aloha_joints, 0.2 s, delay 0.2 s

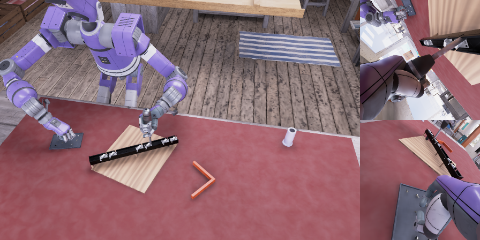R joints 96 37 -80 94 90 -55 -36, 496 -37 17, -1 -1 -100, 10 100 -1, 3, tips 17 34 106, 18 61 107, 6 43 74, -10 40 66. L joints 20 43 28 112 90 -49 -129, 531 394 171, 96 19 -20, -16 98 15, 0, tips 37 -65 102, 20 -36 71, 6 -35 70, -9 -31 66. Torso joints 357. Base. Camera 1317 710 1082, -70 -15 -70, -21 98 -1
[0.358, 0.751, 0.495, 1.948, 1.571, -0.855, -2.256, 0.00, 0.037, -0.065, 0.102, 0.020, -0.036, 0.071, 0.006, -0.035, 0.070, -0.009, -0.031, 0.066, 1.669, 0.653, -1.402, 1.637, 1.575, -0.952, -0.635, 0.03, 0.017, 0.034, 0.106, 0.018, 0.061, 0.107, 0.006, 0.043, 0.074, -0.010, 0.040, 0.066, 0.357, 0.000, 0.000, 0.000]

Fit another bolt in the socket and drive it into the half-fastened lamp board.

[0.356, 0.741, 0.493, 1.940, 1.577, -0.853, -2.285, 0.00, 0.034, -0.073, 0.097, 0.023, -0.043, 0.056, 0.006, -0.042, 0.055, -0.010, -0.043, 0.051, 1.648, 0.646, -1.407, 1.625, 1.563, -0.935, -0.644, 0.04, 0.017, 0.033, 0.106, 0.018, 0.061, 0.107, 0.006, 0.043, 0.073, -0.010, 0.040, 0.066, 0.357, 0.000, 0.000, 0.000]
